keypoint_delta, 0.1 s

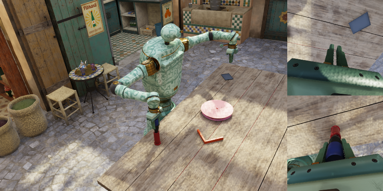R -36 1016 1220, 0 100 0, -63 0 -77, 37. L 633 932 1874, 0 100 0, 63 0 78, 9. Base. Camera 1173, -6 54 84, 99 11 0

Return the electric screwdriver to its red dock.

R499499500490500487511501513 L500500500503500504497500497
